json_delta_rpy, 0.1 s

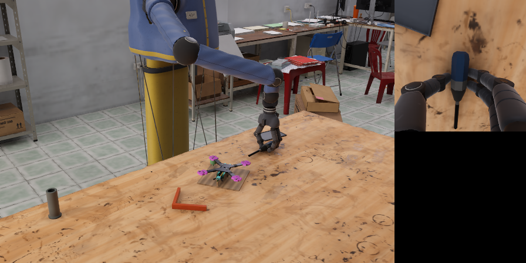R 767 -115 23, 0 0 -100, 100 6 0, 33, tips 0 -31 177, 15 24 179, -15 25 179. Base. Camera 1926 -1694 893, -67 64 -38, 69 72 0

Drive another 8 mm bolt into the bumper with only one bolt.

{"arm": {"grip": 0.17, "thumb": {"thumb_x": 0.0, "thumb_y": 5.3, "thumb_z": -1.5}, "index": {"index_x": 0.0, "index_y": -4.8, "index_z": -1.0}}}
